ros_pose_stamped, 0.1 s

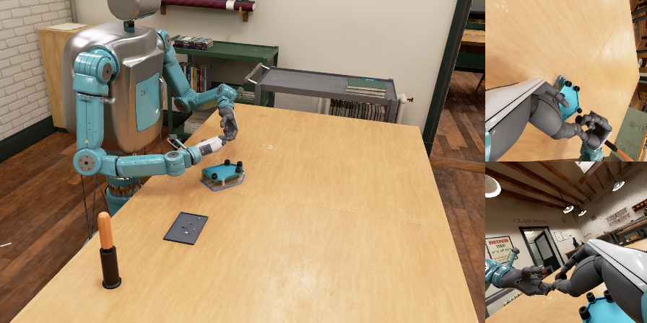R 449 -58 153, 3 99 -16, 92 3 40, 8, tips 15 30 124, 16 60 125, 7 45 63. L 451 7 155, 0 -100 0, -42 0 91, 25, tips 15 -19 124, 15 -74 125, 6 -43 74. Base. Camera 869 -1420 783, -21 87 -45, 97 26 4
right_pose: {position: {x: 0.4488, y: -0.0580, z: 0.1535}, orientation: {x: -0.425, y: -0.630, z: -0.549, w: 0.346}}
right_gripper: {position: 0.0080}
right_thumb: {thumb_x: 0.0154, thumb_y: 0.0296, thumb_z: 0.1240}
right_index: {index_x: 0.0156, index_y: 0.0602, index_z: 0.1251}
right_middle: {middle_x: 0.0068, middle_y: 0.0448, middle_z: 0.0627}
left_pose: {position: {x: 0.4511, y: 0.0069, z: 0.1547}, orientation: {x: 0.690, y: -0.152, z: 0.155, w: 0.690}}
left_gripper: {position: 0.0246}
left_thumb: {thumb_x: 0.0153, thumb_y: -0.0191, thumb_z: 0.1242}
left_index: {index_x: 0.0150, index_y: -0.0743, index_z: 0.1249}
left_middle: {middle_x: 0.0060, middle_y: -0.0432, middle_z: 0.0738}
base: {forward: 0.0000, left: 0.0000, turn_left: 0.000}

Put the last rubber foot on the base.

right_pose: {position: {x: 0.4447, y: -0.0641, z: 0.1492}, orientation: {x: -0.467, y: -0.657, z: -0.499, w: 0.318}}
right_gripper: {position: 0.0000}
right_thumb: {thumb_x: 0.0162, thumb_y: 0.0402, thumb_z: 0.1213}
right_index: {index_x: 0.0175, index_y: 0.0504, index_z: 0.1215}
right_middle: {middle_x: 0.0068, middle_y: 0.0448, middle_z: 0.0626}
left_pose: {position: {x: 0.4509, y: 0.0097, z: 0.1538}, orientation: {x: 0.690, y: -0.152, z: 0.155, w: 0.690}}
left_thumb: {thumb_x: 0.0154, thumb_y: -0.0185, thumb_z: 0.1242}
left_index: {index_x: 0.0149, index_y: -0.0740, index_z: 0.1249}
left_middle: {middle_x: 0.0060, middle_y: -0.0435, middle_z: 0.0736}
